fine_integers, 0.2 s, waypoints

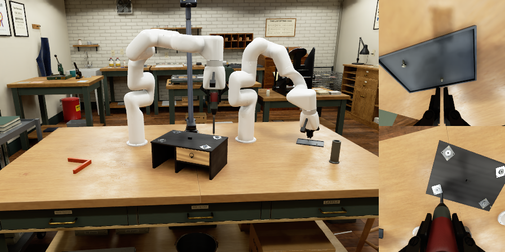R 397 91 328, 1 -1 -100, -21 -98 1, 36. L 110 703 48, -22 22 -95, -70 -71 0, 5. Camera 1756 -84 585, -96 4 -27, 5 100 -1
39730,9069,32768,31158,-3292,224,3563,11025,70349,4758,-27677,11381,4400,548

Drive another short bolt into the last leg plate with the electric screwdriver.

40037,9067,32451,31145,-3306,215,0,10971,70364,3955,-27721,11291,4411,774
